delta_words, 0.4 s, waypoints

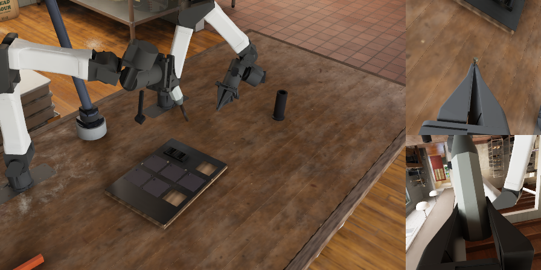R -68 607 1051, 51 24 83, -86 7 51, 34. L 82 796 1217, -36 65 -66, -92 -15 35, 2. Camera 883, 2 60 80, 100 -4 0

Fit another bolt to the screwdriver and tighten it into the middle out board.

R tipaway 0 close 10 L left 49 down 2 near 54 tipnear 10 cw 11 tipright 1 close 2
